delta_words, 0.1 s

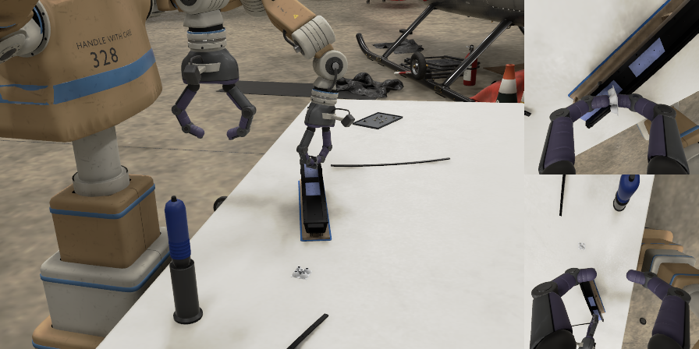R -93 295 914, 0 100 1, -96 0 29, 40, tips 0 -29 130, 0 28 131. L 89 489 1271, -20 97 -13, -63 -23 -74, 3, tips 0 10 130, 0 -10 130. Base. Camera 558, -2 37 93, 100 6 0

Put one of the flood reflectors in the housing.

R right 0 tipaway 0 open 1t500500500i500500500 L down 1 close 3t500498499i500502499 B500500500
